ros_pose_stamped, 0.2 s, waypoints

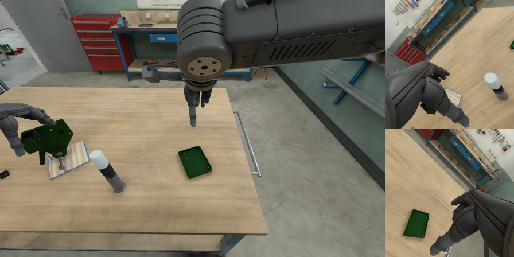R 443 1 378, 0 0 -100, 100 0 0, 66, tips 13 -10 103, 15 89 104, 4 48 90, -12 51 95, -22 62 91. L 387 384 339, 0 0 -100, -100 0 0, 81, tips 13 10 103, 18 -89 104, 3 -90 105, -11 -90 102, -24 -88 86. Base. Camera 135 2 607, 72 0 -69, 0 -100 0
right_pose: {position: {x: 0.4430, y: 0.0011, z: 0.3780}, orientation: {x: -0.708, y: -0.706, z: 0.002, w: 0.000}}
right_gripper: {position: 0.0664}
right_thumb: {thumb_x: 0.0126, thumb_y: -0.0103, thumb_z: 0.1033}
right_index: {index_x: 0.0145, index_y: 0.0890, index_z: 0.1040}
right_middle: {middle_x: 0.0039, middle_y: 0.0482, middle_z: 0.0896}
right_ring: {ring_x: -0.0116, ring_y: 0.0511, ring_z: 0.0945}
right_little: {little_x: -0.0220, little_y: 0.0618, little_z: 0.0913}
left_pose: {position: {x: 0.3874, y: 0.3838, z: 0.3386}, orientation: {x: 0.707, y: -0.708, z: 0.000, w: 0.001}}
left_gripper: {position: 0.0806}
left_thumb: {thumb_x: 0.0126, thumb_y: 0.0104, thumb_z: 0.1033}
left_index: {index_x: 0.0177, index_y: -0.0891, index_z: 0.1042}
left_middle: {middle_x: 0.0034, middle_y: -0.0896, middle_z: 0.1052}
left_ring: {ring_x: -0.0106, ring_y: -0.0901, ring_z: 0.1021}
left_little: {little_x: -0.0237, little_y: -0.0879, little_z: 0.0857}
base: {forward: 0.0000, left: 0.0000, turn_left: 0.000}

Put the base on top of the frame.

right_pose: {position: {x: 0.4429, y: 0.0010, z: 0.3781}, orientation: {x: -0.708, y: -0.706, z: 0.002, w: 0.000}}
right_gripper: {position: 0.0600}
right_thumb: {thumb_x: 0.0125, thumb_y: -0.0103, thumb_z: 0.1033}
right_index: {index_x: 0.0131, index_y: 0.0890, index_z: 0.1042}
right_middle: {middle_x: 0.0055, middle_y: 0.0362, middle_z: 0.0631}
right_ring: {ring_x: -0.0086, ring_y: 0.0337, ring_z: 0.0566}
right_little: {little_x: -0.0177, little_y: 0.0324, little_z: 0.0524}
left_pose: {position: {x: 0.3872, y: 0.3838, z: 0.3387}, orientation: {x: 0.707, y: -0.708, z: 0.000, w: 0.001}}
base: {forward: 0.0000, left: 0.0002, turn_left: -0.001}
